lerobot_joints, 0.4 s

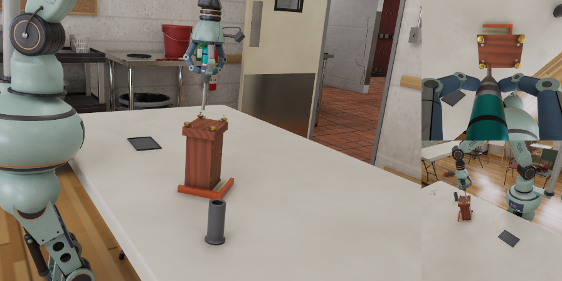R joints 38 22 96 1 60 130, 389 -310 331, -4 0 -100, -98 -18 4, 29, tips 0 -26 133, 18 8 132, -19 8 131. Torso joints 321. Base. Camera -193 -1315 494, 50 82 -29, 86 -51 6
{"j1.pos": 38.5, "j2.pos": 22.3, "j3.pos": 96.2, "j4.pos": 1.3, "j5.pos": 60.0, "j6.pos": 130.4, "grip.pos": 20, "thumb_x.pos": 0.0, "thumb_y.pos": -26.3, "thumb_z.pos": 132.7, "index_x.pos": 18.0, "index_y.pos": 7.7, "index_z.pos": 131.6, "middle_x.pos": -19.2, "middle_y.pos": 8.4, "middle_z.pos": 131.1, "t1.pos": 320.5, "forward.pos": 0.0, "left.pos": 0.0, "turn_left.pos": 0.0}

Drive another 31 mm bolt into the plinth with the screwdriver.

{"j1.pos": 37.9, "j2.pos": 22.3, "j3.pos": 96.1, "j4.pos": 1.3, "j5.pos": 60.0, "j6.pos": 131.0, "grip.pos": 9, "thumb_x.pos": 0.0, "thumb_y.pos": -15.2, "thumb_z.pos": 127.3, "index_x.pos": 10.9, "index_y.pos": 3.8, "index_z.pos": 127.5, "middle_x.pos": -7.3, "middle_y.pos": -1.8, "middle_z.pos": 122.2, "t1.pos": 320.6, "forward.pos": 0.0, "left.pos": 0.0, "turn_left.pos": 0.0}
